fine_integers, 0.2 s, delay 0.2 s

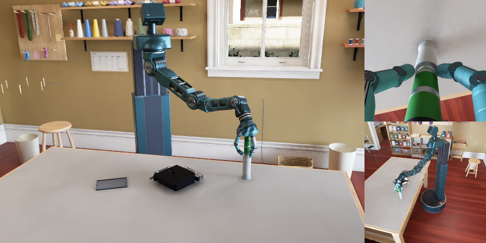R 639 318 897, 3 2 -100, -98 -18 -3, 34, tips 0 -25 152, 22 13 152, -22 12 152. Base. Camera 2024 -388 1548, -92 25 -30, 28 96 -3
63925,31821,89710,-23879,19841,-160,3395,0,-2516,15229,2229,1287,15227,-2158,1246,15182,0,0,0

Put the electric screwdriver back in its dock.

63902,31802,89670,-23887,19849,-157,6407,0,-4013,15222,3516,2008,15182,-3486,2035,15203,0,0,1
